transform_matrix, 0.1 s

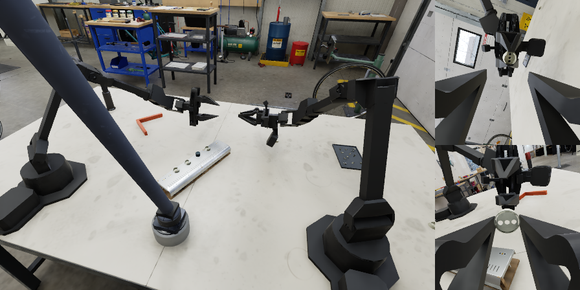R 429 -114 152, -3 100 -9, 97 0 -26, 22. L 430 -14 160, -1 -100 -1, -26 1 -96, 40. Camera -310 -211 571, 77 20 -60, 26 -97 1
right matrix: 0.255 0.967 -0.025 0.429 0.089 0.002 0.996 -0.114 0.963 -0.256 -0.086 0.152; gripper: 0.022
left matrix: -0.965 -0.263 -0.014 0.430 0.012 0.012 -1.000 -0.014 0.264 -0.965 -0.009 0.160; gripper: 0.040

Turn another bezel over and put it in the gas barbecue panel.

right matrix: 0.259 0.966 -0.020 0.425 0.042 0.010 0.999 -0.087 0.965 -0.259 -0.038 0.157; gripper: 0.021
left matrix: -0.965 -0.263 -0.016 0.430 0.013 0.013 -1.000 -0.014 0.264 -0.965 -0.009 0.160; gripper: 0.039
